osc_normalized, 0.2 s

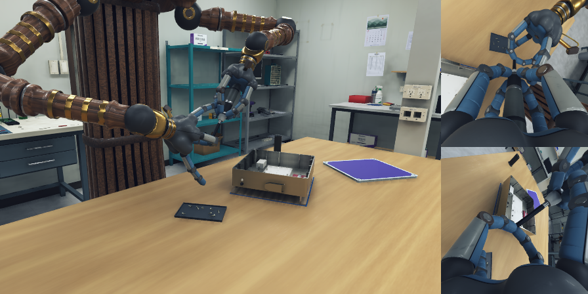R 520 -34 962, -2 92 -38, 99 7 14, 0, tips 0 -7 162, 130 0 169, -1 8 163, -130 0 169. L 521 32 1060, -1 -57 -82, 4 -82 57, 22, tips 0 20 178, 21 0 177, -1 -22 177, -21 0 177. Base. Camera 1220 -706 1198, -67 70 -25, 72 70 1

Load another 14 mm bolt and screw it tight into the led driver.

[0.000, 0.000, 0.000, 0.000, 0.000, 0.000, 1.00, 0.000, 0.000, 0.000, 0.000, 0.000, 0.000, 0.000, 0.000, 0.000, 0.000, 0.000, 0.000, -0.003, 0.012, 0.031, 0.000, 0.000, 0.000, 0.92, 0.000, 0.000, 0.000, 0.000, 0.000, 0.000, 0.000, 0.000, 0.000, 0.000, 0.000, 0.000, 0.000, 0.000, 0.000]
